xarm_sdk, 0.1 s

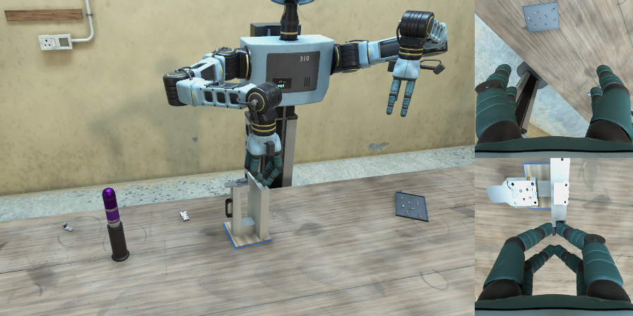R 535 -223 220, 1 3 -100, -11 99 3, 0, tips 19 -7 130, 19 8 131, -19 6 130, -19 -4 130. L 447 208 362, 0 0 -100, 77 -64 0, 112, tips 19 66 131, 19 -66 131, -19 -66 131, -19 66 131. Base. Camera 1327 -470 709, -87 19 -46, 22 98 0
right.set_servo_cartesian([535.1, -223.5, 219.5, 178.6, 0.5, -173.7])
right.set_gripper_position(0)
right.move_thumb(18.6, -6.6, 130.2)
right.move_index(18.6, 7.6, 130.8)
right.move_middle(-18.6, 5.8, 129.9)
right.move_ring(-18.6, -3.9, 130.2)
left.set_servo_cartesian([446.5, 208.4, 362.5, 180.0, 0.1, 50.1])
left.set_gripper_position(850)
left.move_thumb(18.5, 66.1, 131.0)
left.move_index(18.6, -66.1, 131.0)
left.move_middle(-18.6, -66.1, 131.0)
left.move_ring(-18.6, 66.1, 131.0)
base.move(0.0, 0.0, 0.0)

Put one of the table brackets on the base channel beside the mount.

right.set_servo_cartesian([536.5, -222.7, 213.6, 178.4, 0.8, -173.6])
right.move_thumb(18.6, 14.6, 117.8)
right.move_index(18.6, -25.4, 107.8)
right.move_middle(-18.6, -23.3, 109.6)
right.move_ring(-18.6, 26.2, 107.8)
left.set_servo_cartesian([446.4, 208.1, 362.7, 180.0, 0.1, 50.1])
